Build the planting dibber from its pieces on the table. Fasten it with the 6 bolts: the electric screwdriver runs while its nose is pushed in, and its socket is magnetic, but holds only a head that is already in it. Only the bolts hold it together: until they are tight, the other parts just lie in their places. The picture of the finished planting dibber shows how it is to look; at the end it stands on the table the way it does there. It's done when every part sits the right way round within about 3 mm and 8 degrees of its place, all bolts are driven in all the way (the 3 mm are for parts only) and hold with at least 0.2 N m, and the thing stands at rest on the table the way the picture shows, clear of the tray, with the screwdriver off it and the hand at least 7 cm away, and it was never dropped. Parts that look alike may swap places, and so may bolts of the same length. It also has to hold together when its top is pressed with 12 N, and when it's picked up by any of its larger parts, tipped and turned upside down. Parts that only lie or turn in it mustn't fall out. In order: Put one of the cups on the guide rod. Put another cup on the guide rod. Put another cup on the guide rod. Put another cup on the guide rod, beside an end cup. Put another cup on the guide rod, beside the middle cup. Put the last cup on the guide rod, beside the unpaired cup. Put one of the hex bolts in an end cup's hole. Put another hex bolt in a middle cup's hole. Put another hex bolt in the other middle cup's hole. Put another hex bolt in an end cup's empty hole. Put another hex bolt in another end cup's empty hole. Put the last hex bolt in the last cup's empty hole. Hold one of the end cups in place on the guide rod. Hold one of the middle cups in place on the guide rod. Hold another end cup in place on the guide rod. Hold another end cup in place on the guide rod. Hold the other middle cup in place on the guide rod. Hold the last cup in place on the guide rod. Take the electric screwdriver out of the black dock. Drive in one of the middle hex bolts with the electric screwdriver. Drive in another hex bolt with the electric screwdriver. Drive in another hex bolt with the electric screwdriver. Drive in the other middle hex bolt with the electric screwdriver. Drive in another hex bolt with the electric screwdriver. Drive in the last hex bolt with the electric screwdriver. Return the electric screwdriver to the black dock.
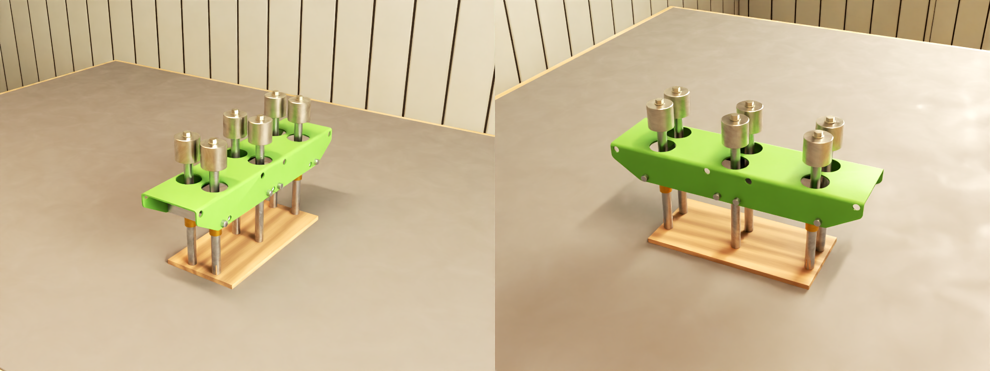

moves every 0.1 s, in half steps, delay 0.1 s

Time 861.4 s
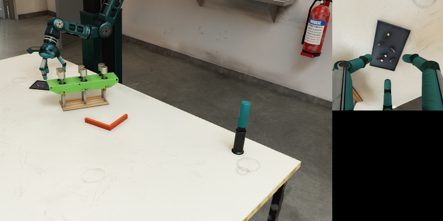C527 R369683692500600500536500593078t500452653i540523652m459524653e425640750

R489502497500502500500t500511486i490494487m510494486
R465510493500508500500t500511490i490494492m510494491
R446520488500514500500t500508494i490494496m510494495
R440534485500516500500t500506498i492495499m509495498
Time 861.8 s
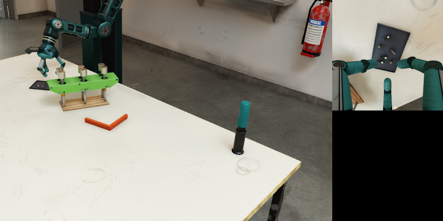C527 R366684692500600500538500592047t500467639i527516638m472516638e423638748

R448542487500514500500
R466538490500508500500t500503500i495497500m505497500
R484526496498504501500t500505500m504498500
Rt500506500
